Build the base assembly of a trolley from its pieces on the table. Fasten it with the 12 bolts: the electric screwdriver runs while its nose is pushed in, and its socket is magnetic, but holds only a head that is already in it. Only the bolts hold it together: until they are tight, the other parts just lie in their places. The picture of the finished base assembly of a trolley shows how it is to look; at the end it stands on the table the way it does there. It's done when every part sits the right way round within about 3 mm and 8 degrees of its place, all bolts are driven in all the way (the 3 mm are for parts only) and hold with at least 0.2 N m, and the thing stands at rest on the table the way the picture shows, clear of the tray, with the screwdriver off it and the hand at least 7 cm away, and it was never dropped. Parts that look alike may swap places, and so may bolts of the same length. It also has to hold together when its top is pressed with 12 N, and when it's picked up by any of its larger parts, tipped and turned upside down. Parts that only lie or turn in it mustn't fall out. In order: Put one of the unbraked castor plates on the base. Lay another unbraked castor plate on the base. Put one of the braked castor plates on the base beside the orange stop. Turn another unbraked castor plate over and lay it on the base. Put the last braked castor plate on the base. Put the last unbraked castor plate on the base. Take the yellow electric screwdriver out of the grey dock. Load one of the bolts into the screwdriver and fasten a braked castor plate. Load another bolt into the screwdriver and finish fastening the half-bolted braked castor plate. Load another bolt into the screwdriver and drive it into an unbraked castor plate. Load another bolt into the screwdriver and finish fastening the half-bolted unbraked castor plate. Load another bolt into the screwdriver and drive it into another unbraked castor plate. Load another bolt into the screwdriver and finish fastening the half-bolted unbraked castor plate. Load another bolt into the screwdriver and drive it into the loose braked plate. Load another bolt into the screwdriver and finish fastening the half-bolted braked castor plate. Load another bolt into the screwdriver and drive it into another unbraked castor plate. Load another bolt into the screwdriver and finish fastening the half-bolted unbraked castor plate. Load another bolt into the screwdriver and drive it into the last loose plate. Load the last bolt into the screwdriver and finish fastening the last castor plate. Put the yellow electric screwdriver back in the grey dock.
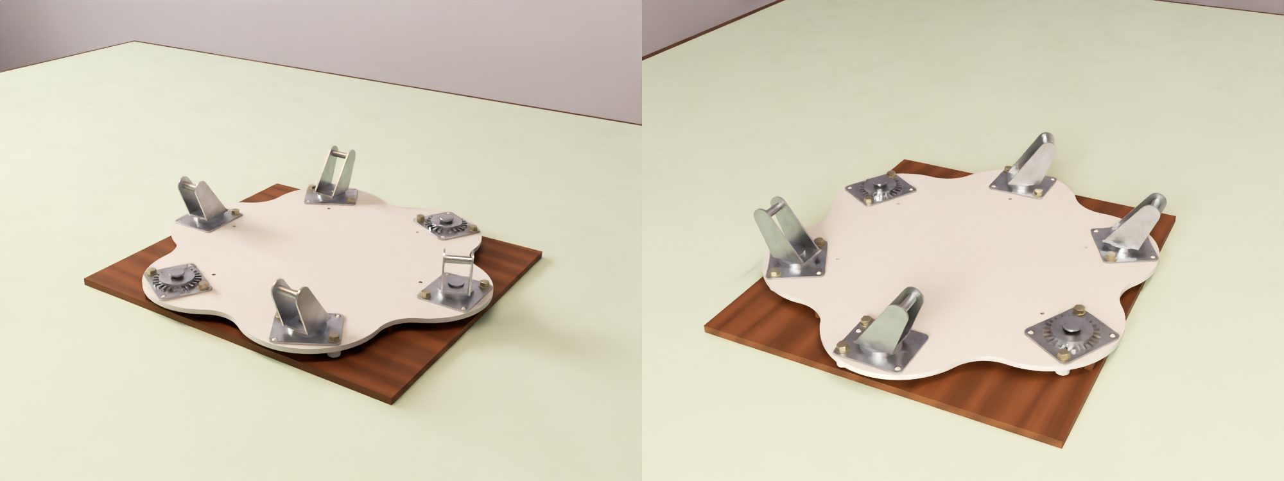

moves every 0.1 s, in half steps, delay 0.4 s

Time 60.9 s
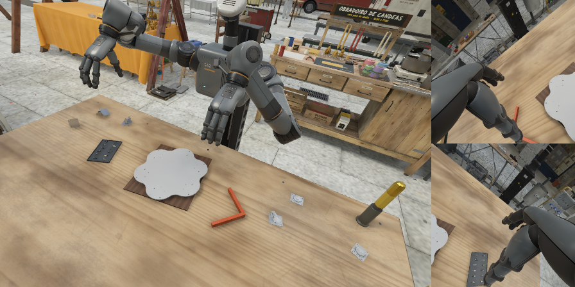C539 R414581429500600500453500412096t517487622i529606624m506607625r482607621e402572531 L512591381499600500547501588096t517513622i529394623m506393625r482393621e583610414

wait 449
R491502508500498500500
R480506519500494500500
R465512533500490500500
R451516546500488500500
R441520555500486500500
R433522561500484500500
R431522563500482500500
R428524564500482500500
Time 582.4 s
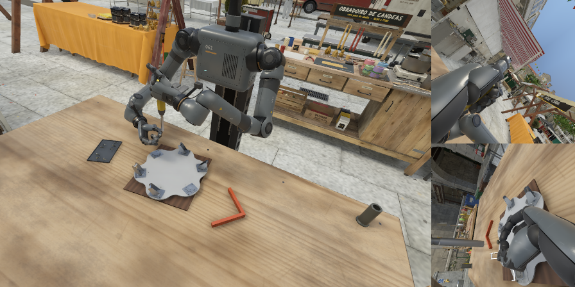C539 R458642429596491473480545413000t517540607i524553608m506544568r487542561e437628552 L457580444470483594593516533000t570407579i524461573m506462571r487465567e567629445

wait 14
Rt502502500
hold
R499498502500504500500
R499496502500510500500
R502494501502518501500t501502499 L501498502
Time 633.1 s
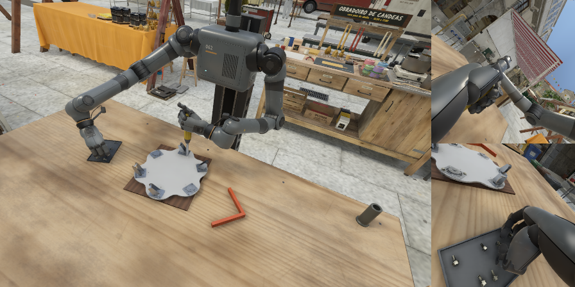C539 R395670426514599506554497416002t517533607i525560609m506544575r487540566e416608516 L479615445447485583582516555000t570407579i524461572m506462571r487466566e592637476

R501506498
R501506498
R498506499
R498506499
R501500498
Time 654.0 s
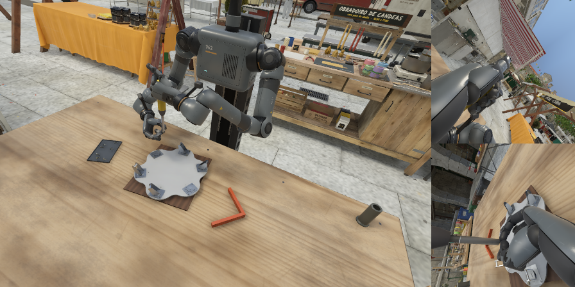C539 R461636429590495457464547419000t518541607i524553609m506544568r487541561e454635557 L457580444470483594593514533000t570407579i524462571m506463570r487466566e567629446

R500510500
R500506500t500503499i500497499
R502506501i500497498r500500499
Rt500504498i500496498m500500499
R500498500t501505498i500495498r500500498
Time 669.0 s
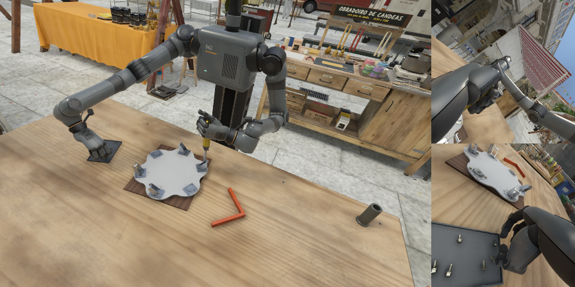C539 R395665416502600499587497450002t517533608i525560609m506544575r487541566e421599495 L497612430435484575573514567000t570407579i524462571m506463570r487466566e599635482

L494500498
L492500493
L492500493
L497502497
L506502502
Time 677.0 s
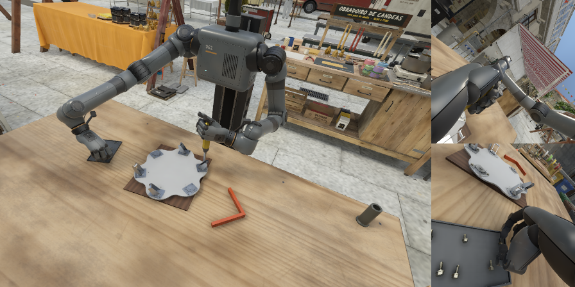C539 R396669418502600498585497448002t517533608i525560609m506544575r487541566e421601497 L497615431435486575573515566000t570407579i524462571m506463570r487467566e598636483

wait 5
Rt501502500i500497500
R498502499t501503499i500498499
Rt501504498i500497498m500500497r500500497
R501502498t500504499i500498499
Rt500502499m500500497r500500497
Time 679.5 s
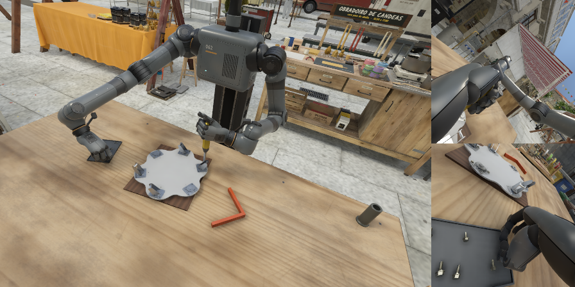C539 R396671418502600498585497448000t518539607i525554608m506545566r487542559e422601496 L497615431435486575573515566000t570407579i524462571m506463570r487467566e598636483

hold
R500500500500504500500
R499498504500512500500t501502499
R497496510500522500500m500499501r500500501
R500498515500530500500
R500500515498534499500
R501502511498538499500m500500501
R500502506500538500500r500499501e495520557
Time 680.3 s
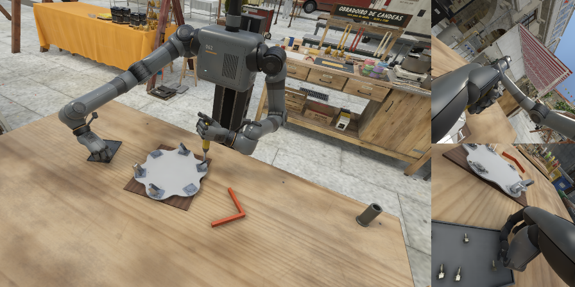C539 R396670418502600498583497444000t517540607i525554608m506545566r487542559e421603499 L497615431435486575573515566000t570407579i524462571m506463570r487467566e598636483

R501500504500538500500m500500501
R501500502498536499500
R499502502498536499500
R500502500500538500500
R500502500500538500500
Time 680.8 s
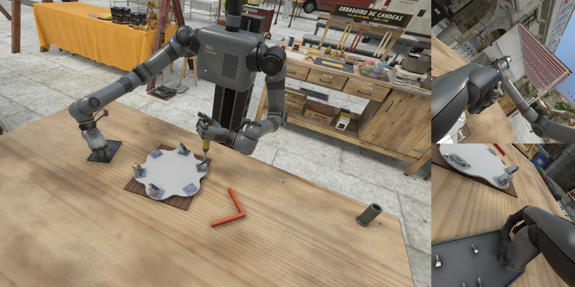C539 R395670421501600497557497418000t517539607i525554608m506544568r487541560e418612519 L497615431435486575573515566000t570407579i524462571m506463570r487467566e598636483

R501502502500536500500
R501502502500536500500m500500501
R502500501500538500500
R500500500500538500500
R499502502500536500500
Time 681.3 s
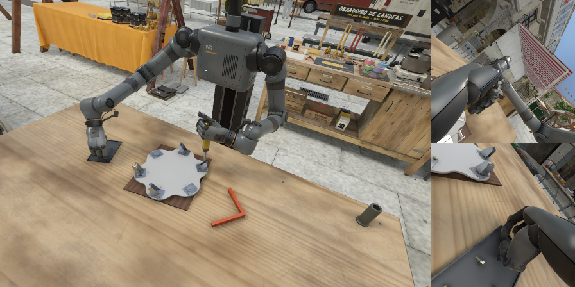C539 R395670422500600497528497404000t517539607i525554608m506544568r487541561e420616527 L497615431435486575573515566000t570407579i524462571m506463570r487467566e598636483

R501502502500536500500
R499500502500538500500
R500502500500538500500
R500502500500536500500
R502502501502536501500
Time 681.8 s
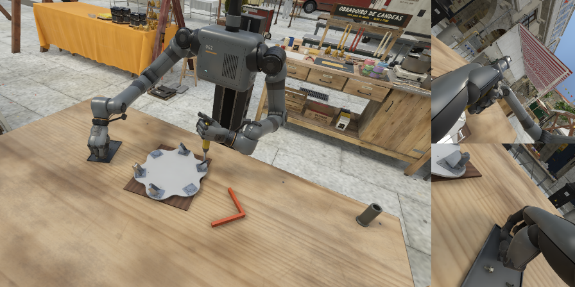C539 R395670423499600497493497400000t517539607i525554608m506544569r487541561e424621532 L497615431435486575573515566000t570407579i524462571m506463570r487467566e598636483

R502500501502538501500
R502502501500538500500
R501502502500536500500
R499502502502536501500
R500504500501530502500
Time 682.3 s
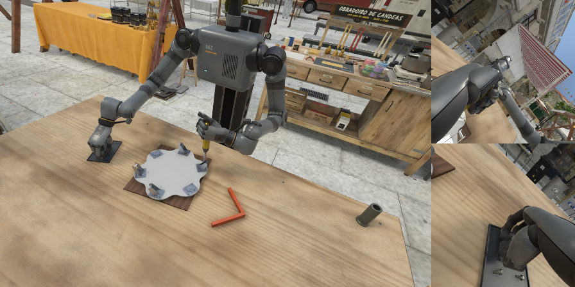C539 R395670423499600497458497409000t518540607i525554608m506544569r487541561e432627532 L497615431435486575573515566000t570407579i524462571m506463570r487467566e598636483

R500506500499522502500 L501508496
R500506500500512500500
hold
hold
hold
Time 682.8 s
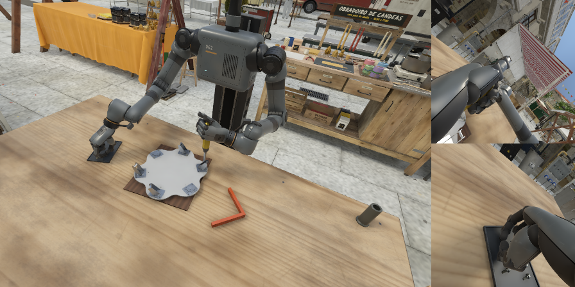C539 R396670424498600498430497429000t518540607i525554608m506544569r487541561e439631528 L497615431435486575573515566000t570407579i524462571m506463570r487467566e598636483

hold
hold
Rt500501500i500499500
Rt500501500i500499500
Rt500499500i500501500
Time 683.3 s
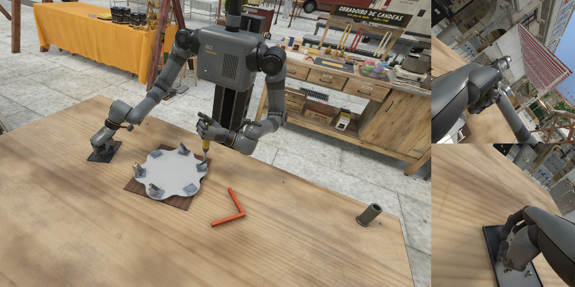C539 R396671424497600498426497432000t518540607i525554608m506544569r487541561e440632528 L497615431435486575573515566000t570407579i524462571m506463570r487467566e598636483

Rt500498500i500502500
R501502498500502500500t500497500i500503500
Rt500495500i500505500m500500501r500500501
Rt500495500m500500503r500499503
Rm500500504r500499504
Rm500500504r500500504
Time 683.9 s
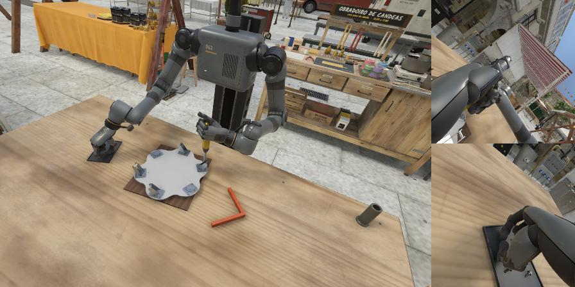C539 R396671424497600498426497432000t517539607i525555608m506544569r487541561e440632528 L497615431435486575573515566000t570407579i524462571m506463570r487467566e598636483

Rr500500503
Rm500500502
hold
R500496500
R500484500
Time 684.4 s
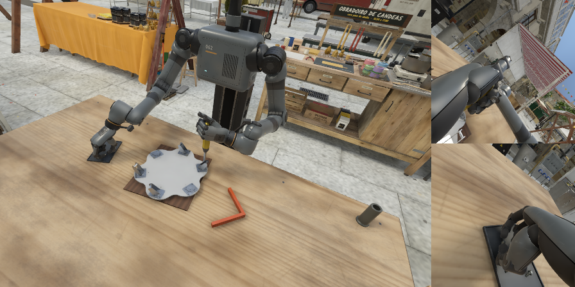C539 R396671424497600498426497433002t517533607i525560608m506544573r487540565e441632528 L497615431435486575573515566000t570407579i524462571m506463570r487467566e598636483

R499480498500494500500
R499484498501482498500
R497490497499470498500
R495496496497458497500 L501508498
R495500494497450495500
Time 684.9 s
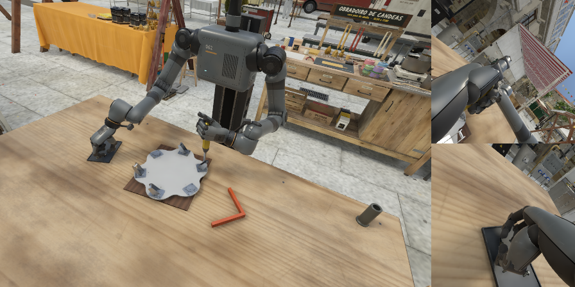C539 R396668424497600498426496433002t517533607i525560608m506544575r487540566e440632528 L497615431435486575573515566000t570407579i524462571m506463570r487467566e598636483

R495500494498446493500
R495500494498442493500
R496500493498442493500
R494500492498444493500
R494500492499442491500
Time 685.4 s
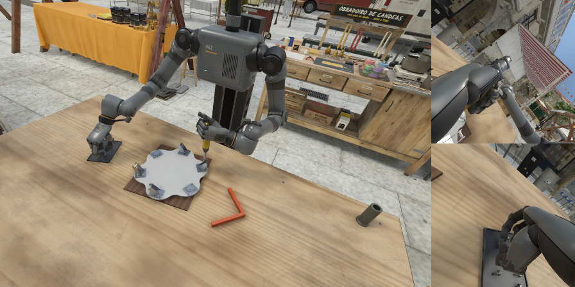C539 R395667423502600496455497411002t517533607i525560608m506544575r487540566e434628531 L497615431435486575573515566000t570407579i524462571m506463570r487467566e598636483

R495500494500442492500
R496500493502442492500
R496500493502446494500
R498498493502454494500
R500498494502464494500
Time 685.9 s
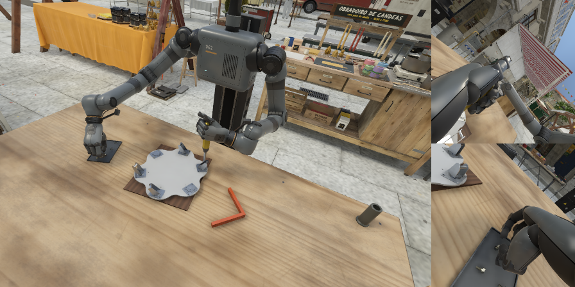C539 R394667422510600498509497400002t517533607i525560608m506544575r487540566e422618528 L497615431435486575573515566000t570407579i524462571m506463570r487467566e598636483

R499500496501476496500
R499502498502486499500
R499500498502494501500
hold
R500502500
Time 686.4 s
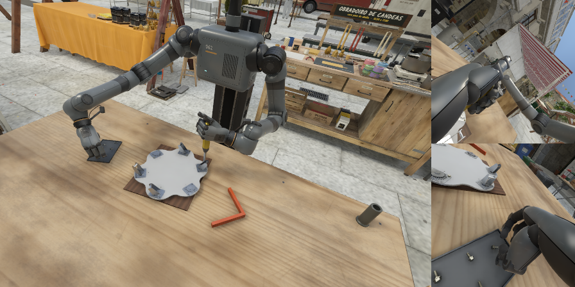C539 R394666421515599504550496413002t517533607i525560608m506544575r487540566e418609513 L497615431435486575573515566000t570407579i524462571m506463570r487467566e598636483

hold
hold
hold
hold
hold
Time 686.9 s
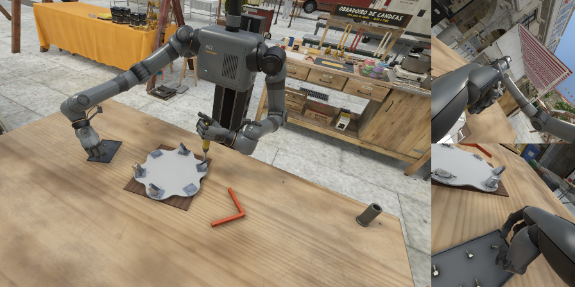C539 R394666421514599505553497416002t517533607i525560608m506544575r487540566e418607509 L497615431435486575573515566000t570407579i524462571m506463570r487467566e598636483

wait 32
R500504500500496500500
R501508502500492500500
R503508505500492500500
R503508503500492500500
R503510503500492500500
R502512501
R500510500
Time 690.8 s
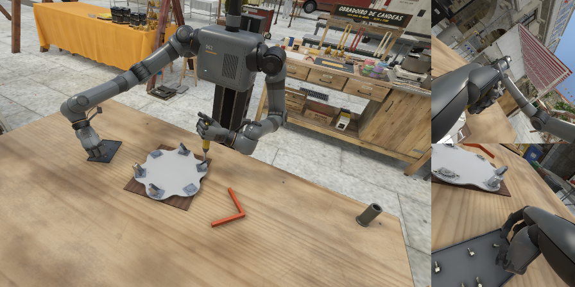C539 R394667421514599506556497417002t517533607i525560608m506544575r487540566e418607509 L497615431435486575573515566000t570407579i524462571m506463570r487467566e598636483

R498510499
R498508499
R501506498
R501508498
R500508500
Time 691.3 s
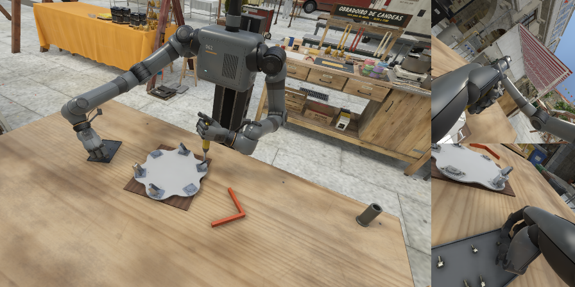C539 R394670422514599506560497420002t517533607i525560608m506544575r487540566e419607507 L497615431435486575573515566000t570407579i524462571m506463570r487467566e598636483

R500506500
R501506498
R501506498
R500500500i500500501
R500500500t500500501
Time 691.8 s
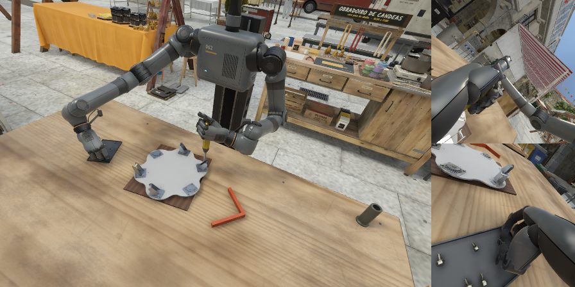C539 R394672422514599506560497420002t517533607i525560608m506544575r487540566e419607506 L497615431435486575573515566000t570407579i524462571m506463570r487467566e598636483

hold
hold
hold
hold
hold
R501502498t500502500i500497500
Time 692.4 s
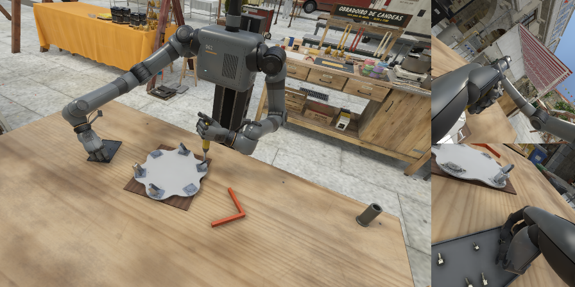C539 R394672422514599506560497420002t517533608i525560609m506544575r487540566e419607506 L497615431435486575573515566000t570407579i524462571m506463570r487467566e598636483

Rt500502499i500497499m500500499
Rt500504498i500496498m500500497r500500497
Ri500497498
Rt500502499i500499499m500500497r500500497
R501502498t500501500i500499500m500500497r500500497
Rt500501500m500500497r500500497
Ri500499500m500500497
R498502499t500502500i500499500m500500497r500501498
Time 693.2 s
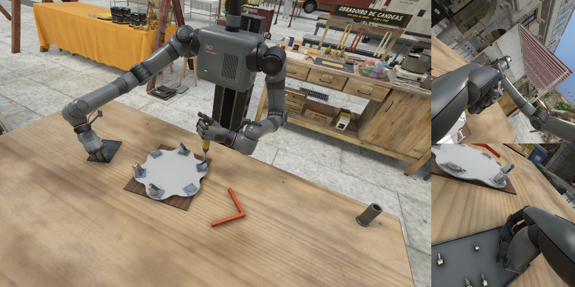C539 R394672422514599506560497420000t517537606i525555607m506544572r487540564e420607506 L497615431435486575573515566000t570407579i524462571m506463570r487467566e598636483

R500504500i500499500
Ri500499500r500501499
Rt500501500i500499500m500501499r500501499
hold
hold
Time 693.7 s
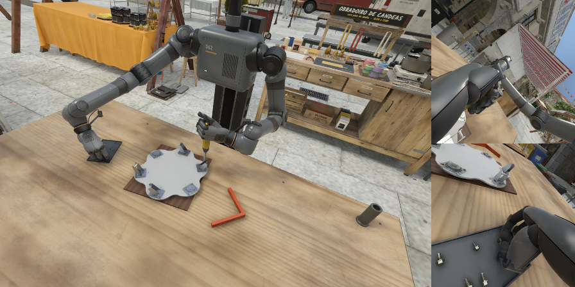C539 R394672422514599506560497420000t518538606i525554607m506544567r487541560e420607506 L497615431435486575573515566000t570407579i524462571m506463570r487467566e598636483

Ri500498499
hold
hold
Rt500501500
hold
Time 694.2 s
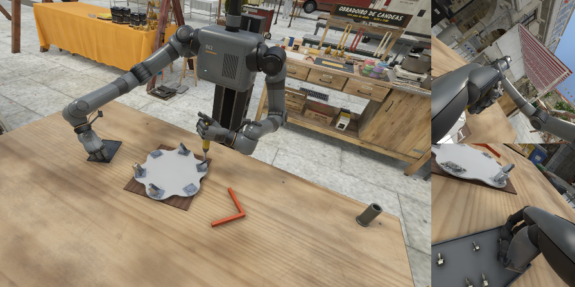C539 R394672422514599506560497420000t518539606i525554608m506545566r487542559e420607506 L497615431435486575573515566000t570407579i524462571m506463570r487467566e598636483

Re517512486
hold
hold
R498502499502500501500
hold
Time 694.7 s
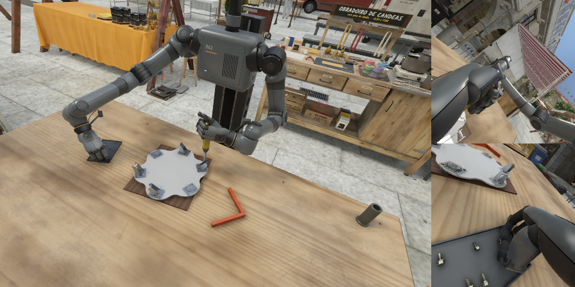C539 R394672422514599506560497420000t517539606i525554608m506545566r487542559e420607506 L497615431435486575573515566000t570407579i524462571m506463570r487467566e598636483

hold
hold
hold
hold
hold
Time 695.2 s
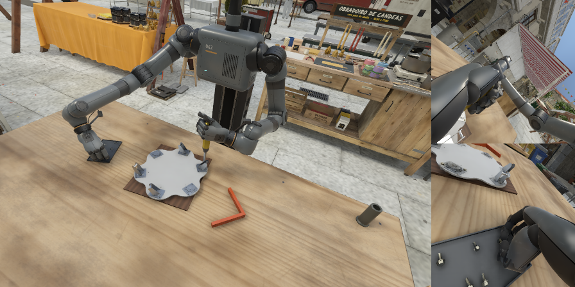C539 R394672422514599507560497420000t517539606i525554608m506545566r487542559e422608504 L497615431435486575573515566000t570407579i524462571m506463570r487467566e598636483

hold
R501500498
R501494498m500499501r500500501
R499488498t501501500m500499502
R499486498t501502500i500498499r500499502
R501490498t501503500i500497499r500500501
R500496500i500496498m500501499r500500499
Rt501504499i500495498
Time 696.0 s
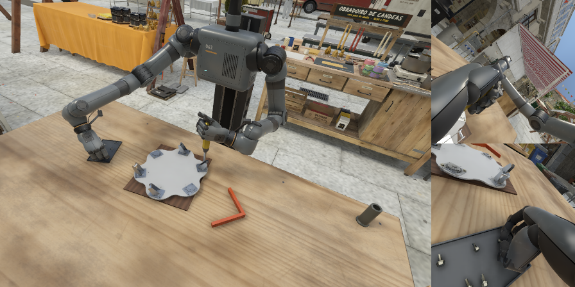C539 R394672422514599507560497420000t517539606i525554608m506544567r487542559e422608505 L497615431435486575573515566000t570407579i524462571m506463570r487467566e598636483

Rt501505498i500494497m500501498
Rm500500498r500501498
R501500498t501502499i500497498m500500499r500501499
Rm500499501r500500501
Rm500499502r500499502
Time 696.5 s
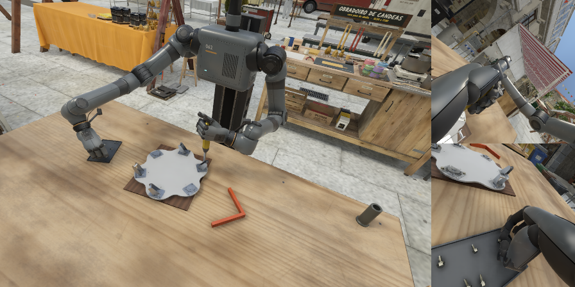C539 R394670422514599507560497420000t517540607i524553608m506545567r487542559e421608506 L497615431435486575573515566000t570407579i524462571m506463570r487467566e598636483

Rm500500502r500499502
Rm500500502
Rr500500501
hold
hold
hold
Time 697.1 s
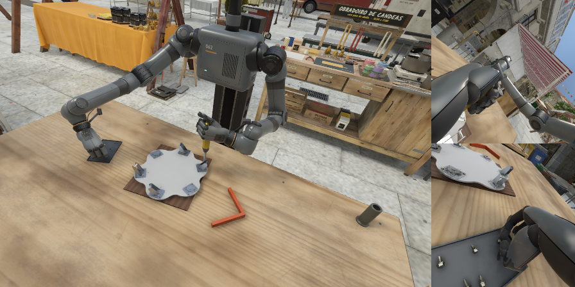C539 R394670422514599507560497420000t517540607i524553608m506544567r487541560e421608506 L497615431435486575573515566000t570407579i524462571m506463570r487467566e598636483

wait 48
R501488498 L501504498
R502470499 L501496498
R508458500510510495500 L501484498
R520454502525524487500 L501474498
R529462501533532481500 L500452500
R533474502534534477500 L501436502
R535484502535536473500 L490428505500504500500
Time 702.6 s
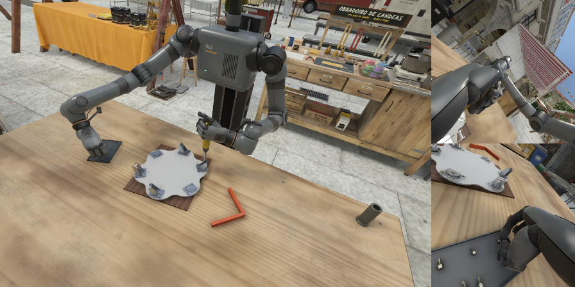C539 R395665422514599508559498419000t517540607i524553608m506544568r487542561e420608507 L497614431435485575573515566000t570407579i524462571m506463570r487467566e598636483

R533490502534538471500 L468424509500508500500
R532494504531538468500 L443432514500514500500
R534494506528536464500 L427448522500518500500
R539494508524536463500 L417460525498522499500
R547494510522538461500 L413466526498524499500
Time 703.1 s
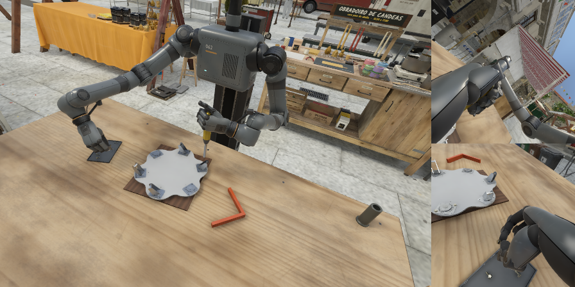C539 R403657423537589528535514408000t517540607i524553608m506544568r487542561e421608506 L496601431436484575574514566000t570407579i524462571m506463570r487467565e599635479

R551494511520538460500 L413468524500522500500
R557492513517538459500 L415470524498522499500
R562490515513536458500 L424472523499520498500
R568490517509536457500 L438476519499516498500
R576490517506538454500 L454482515498510499500
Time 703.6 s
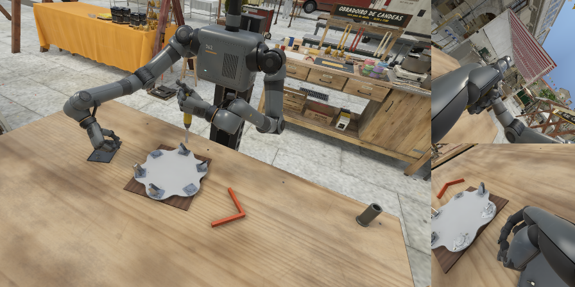C539 R415654424573562528509531406000t517540607i524553608m506544568r487542561e424613509 L477587437452483586585514550000t570407579i524462571m506463570r487467565e586634460

R580490518503538455500 L472488510498506499500
R583486517500536458500 L486492506498504499500
R579484516497532461500 L495496503
R568484510495524469500
R553484506496516478500
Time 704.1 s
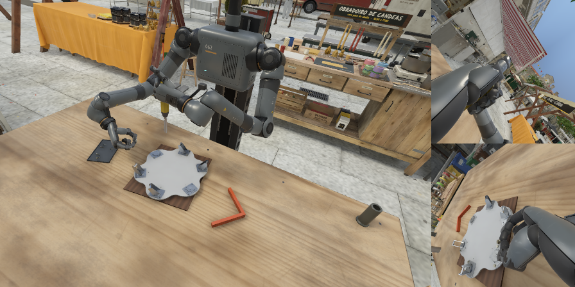C539 R436650428598521499490543410000t517540607i524553608m506544568r487542561e440631530 L458580443469483593593514534000t570407579i524462571m506463569r487467565e567629447

R542482500498510487500
R539480495498506493500e514504523
R535482494
R529484494
R518488495
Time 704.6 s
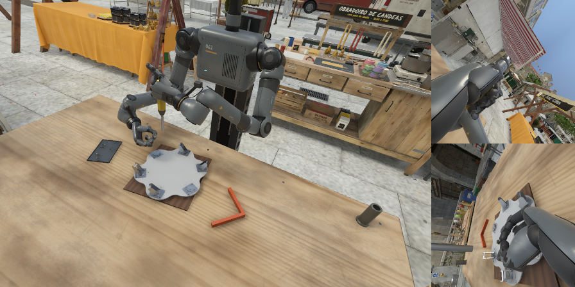C539 R453645430597494476481545413000t517540607i524553608m506544568r487542561e457638541 L457580444470484594593514533000t570407579i524462571m506463569r487467565e566629446

R509494499
hold
hold
hold
hold
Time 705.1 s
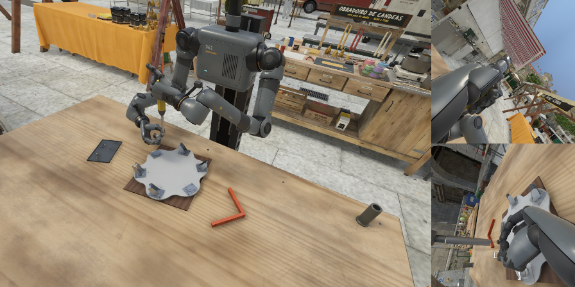C539 R461641428596491474480545413000t517540607i524553608m506544568r487542561e460639544 L456580444470484594593514533000t570407579i524462571m506463569r487467565e566629446

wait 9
Rt500502499
hold
hold
R500496500500498500500
R502490501500496500500
R502488501502494501500
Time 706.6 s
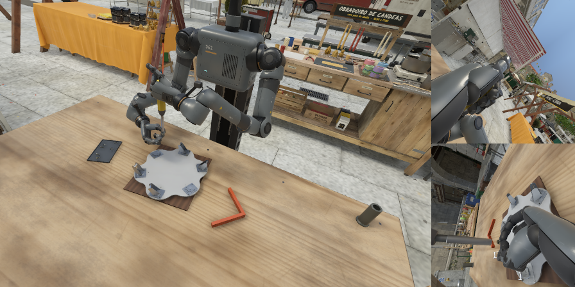C539 R461641428596491474480545413000t517540607i524553608m506544568r487542561e460639544 L456580444470484594593514533000t570407579i524462571m506463569r487467565e566629446

R502488501501494502500
R502492501
R500496500
hold
hold
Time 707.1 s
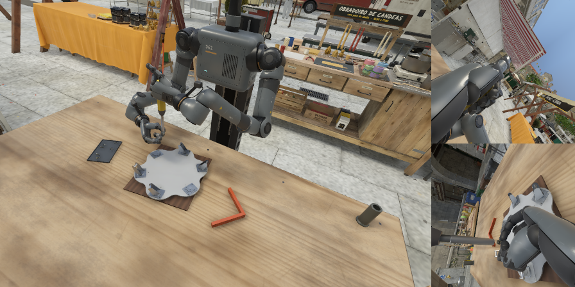C539 R461639428597491476483546413000t517540606i524553608m506544568r487542561e459638544 L456580444470484594593514533000t570407579i524462571m506463569r487467565e566629446

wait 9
Rt501502499
R501498502
R501496502
R501496502
R502496501
R500496500
R499496502
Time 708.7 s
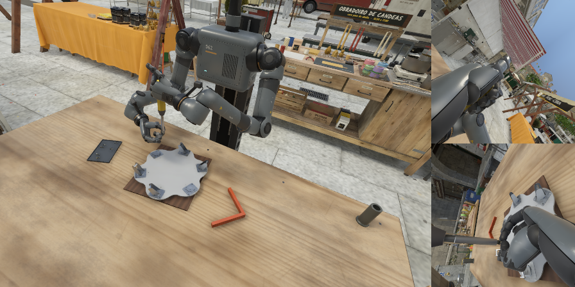C539 R462638428597492477484546413000t517540606i524553608m506544568r487542561e458638543 L456580444470484594593514533000t570407579i524462571m506463569r487467565e566629446

R499496502
R498496501
R498498501
R497498503 Li500499495
R497498503
